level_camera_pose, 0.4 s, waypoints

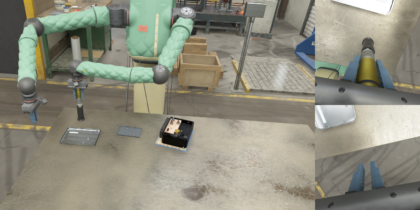R -623 869 1239, 0 100 0, -5 0 -100, 14. L -449 873 1515, 0 100 0, -100 0 5, 34. Base. Camera 1041, 3 51 86, 100 -5 0
R344717560500600500495500400014 L388718629500600500400500505034 B500500500

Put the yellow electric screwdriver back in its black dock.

R344717560501600500495500400014 L387720629500600501400500505001
